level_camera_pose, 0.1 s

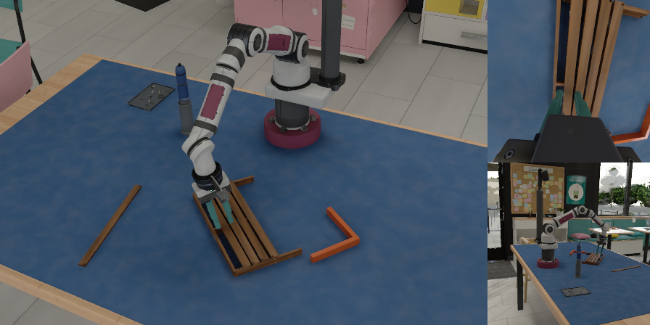R -111 1081 1158, 15 99 6, 91 -17 37, 23. Camera 1130, -3 61 79, 100 6 0
R472770539515599506591483537023

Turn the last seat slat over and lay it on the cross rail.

R469768542515599506593484534023
